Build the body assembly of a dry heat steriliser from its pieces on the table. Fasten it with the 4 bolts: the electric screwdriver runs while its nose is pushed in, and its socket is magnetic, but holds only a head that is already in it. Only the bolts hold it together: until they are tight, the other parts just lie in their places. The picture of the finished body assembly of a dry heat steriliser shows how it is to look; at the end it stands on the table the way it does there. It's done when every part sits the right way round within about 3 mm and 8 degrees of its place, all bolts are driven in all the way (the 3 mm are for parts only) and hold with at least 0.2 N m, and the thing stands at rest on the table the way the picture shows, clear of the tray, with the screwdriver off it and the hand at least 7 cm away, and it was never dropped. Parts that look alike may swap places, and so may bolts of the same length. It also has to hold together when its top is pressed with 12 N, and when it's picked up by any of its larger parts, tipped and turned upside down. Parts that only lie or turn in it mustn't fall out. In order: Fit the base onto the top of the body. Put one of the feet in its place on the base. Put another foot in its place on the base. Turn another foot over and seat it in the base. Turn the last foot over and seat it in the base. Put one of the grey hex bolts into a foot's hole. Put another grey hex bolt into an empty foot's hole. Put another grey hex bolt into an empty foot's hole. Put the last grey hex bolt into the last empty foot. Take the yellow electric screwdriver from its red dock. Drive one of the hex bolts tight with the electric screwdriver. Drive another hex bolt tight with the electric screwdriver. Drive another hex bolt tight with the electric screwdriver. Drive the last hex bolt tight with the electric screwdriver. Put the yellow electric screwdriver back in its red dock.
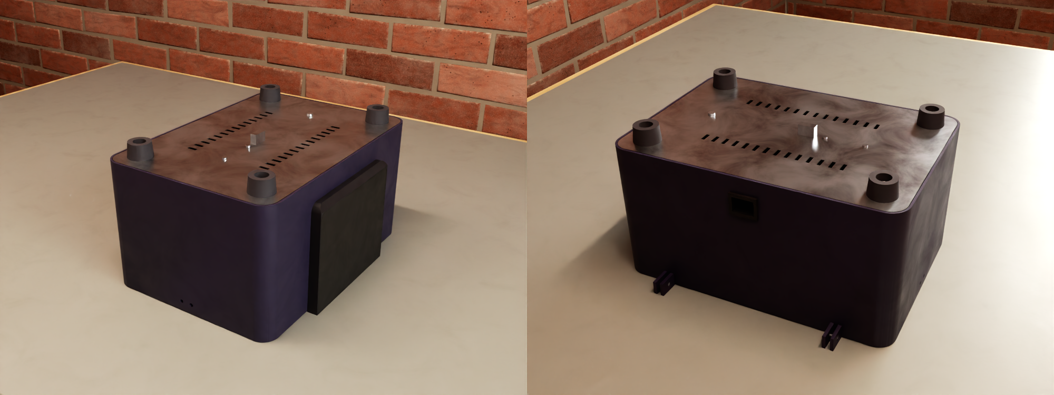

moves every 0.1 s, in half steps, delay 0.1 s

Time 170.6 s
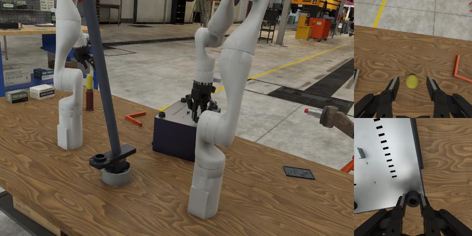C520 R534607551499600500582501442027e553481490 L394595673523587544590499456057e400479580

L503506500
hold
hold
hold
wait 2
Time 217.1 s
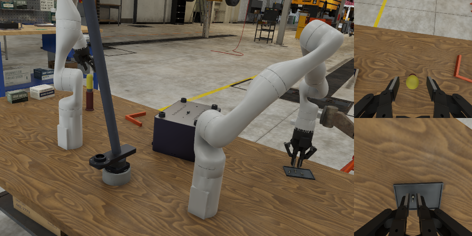C520 R640645543499600492599500483015e612515495 L394596673523587545590499456057e400479580

R500512500
R499514499
R499512499
R500512500
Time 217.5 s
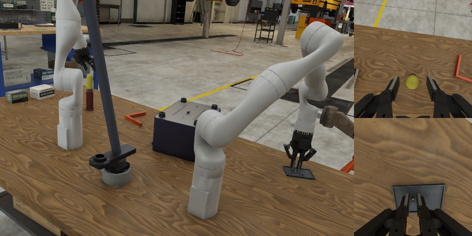C520 R640648543499600492599500483014e613516496 L394596673523587545590499456057e400479580

R500508500
R501504499
hold
hold
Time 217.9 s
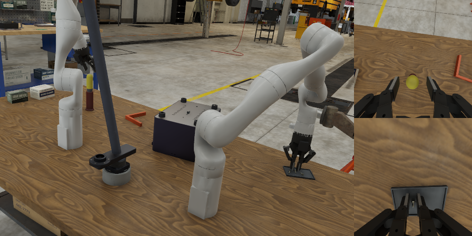C520 R640649543499600492599500483015e614517496 L394596673523587545590499456057e400479580

R501502499500500500493
hold
hold
hold
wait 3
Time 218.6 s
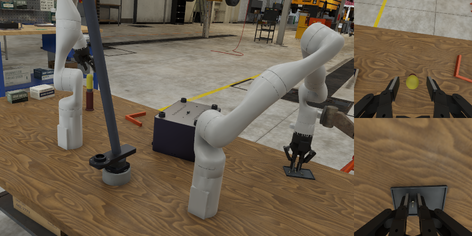C520 R640649543499600492599500483008e614517496 L394596673523587545590499456057e400479580

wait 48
R499498501
R499494501
R499484501
R500472500e495488488
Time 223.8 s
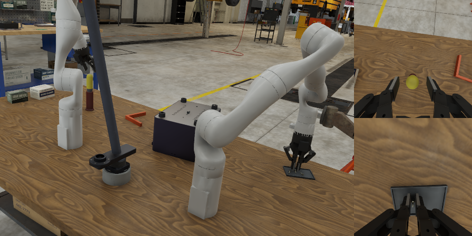C520 R640648543499600492599500483009e613516496 L394596673523587545590499456057e400479580

R497464503
R489460506503498503500
R474456517505494507500
R462456525508490509500
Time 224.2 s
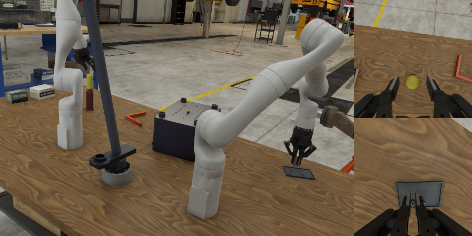C520 R639641544498600494599501485009e611512493 L394596673523587545590499456057e400479580

R443460540512486513500
R431460545515484519500
R421460553518480522500
R418462556520480520500
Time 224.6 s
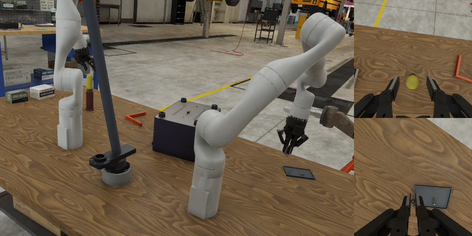C520 R626632552488599502599512496009e610510489 L394596673523587545590499456057e400479580

R416462556521480519500e510502477
R415462553524480518500
R418462553524480518500
R417462555524480518500
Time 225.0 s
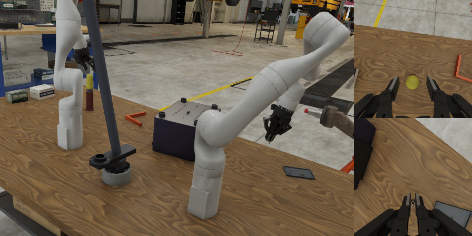C520 R609624564474595515596524514009e611510485 L394596673523587545590499456057e400479580

R417462557525480517500
R416466556525480517500
R416466556525482517500
R417464557526482515500
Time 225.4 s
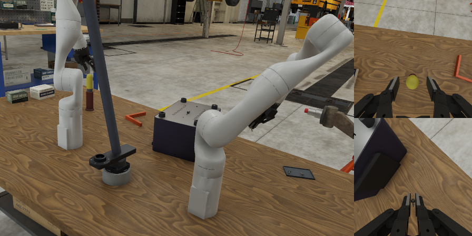C520 R591616576461588526590530532009e614512484 L394596673523587545590499456057e400479580

R420462557528482514500
R421462556529484515500
R420464554531484514500
R417466555529484512500e530542511
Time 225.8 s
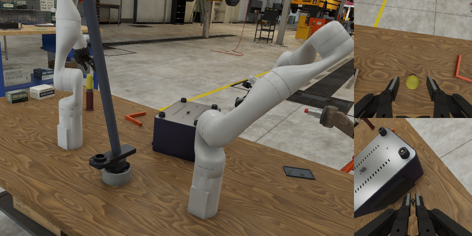C520 R574608588449577537582531549009e618518485 L394596673523587545590499456057e400479580

R414468555530486511500
R417470552532486512500
R417474552532486512500
R416480556533488511500
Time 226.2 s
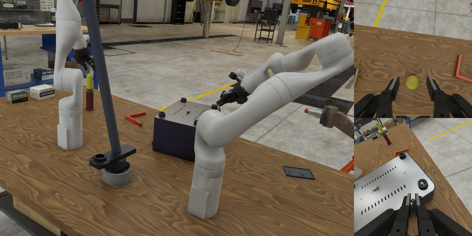C520 R557601599439564546573524564009e624528490 L394596673523587545590499456057e400479580

R410484559533488511500
R413486562535490509500
R413486559535490509500
R416486556535492509500
